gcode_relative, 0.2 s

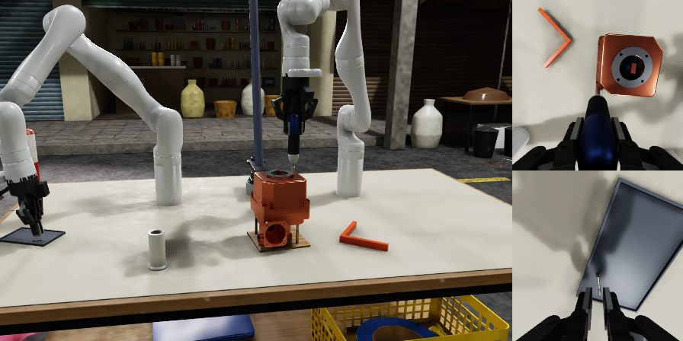R 358 -679 48, 1 15 -99, -100 4 0, 13. L 365 39 312, 0 0 -100, 17 -98 0, 32. Camera 1592 -265 513, -96 15 -25, 16 99 0

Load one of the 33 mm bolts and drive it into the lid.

T1 G91 G1 X-1.2 Y1.1 Z-6.2 A-4.6 B0.0 C2.6 S9.7
T2 G91 G1 X0.2 Y-0.2 Z-1.6 A0.0 B0.0 C0.0 S22.2
